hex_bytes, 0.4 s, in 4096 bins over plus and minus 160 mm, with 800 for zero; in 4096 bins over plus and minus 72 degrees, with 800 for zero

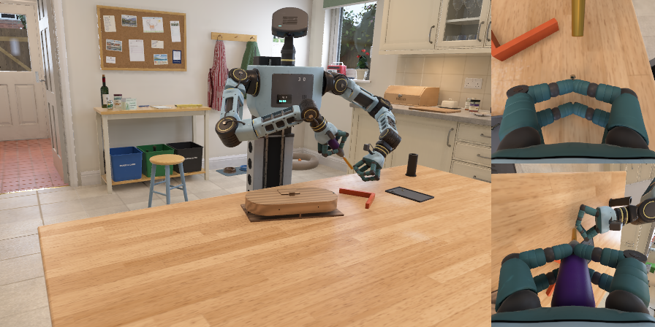R 365 308 1447, 61 72 32, 71 -68 18, 1, tips 19 -8 106, 19 8 106, -19 14 108, -19 -13 108. L 481 442 1501, -59 74 -32, -47 1 88, 0, tips 19 4 108, 19 -4 108, -19 -5 108, -19 5 108. Base. Camera 1228, 1 25 97, 100 -2 0

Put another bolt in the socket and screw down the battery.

8077FB841800800800FFF80080080080080080080080080080080080083184C81D80182F7ECFFD8008268198007C282C8007C582E80083B82D800800800
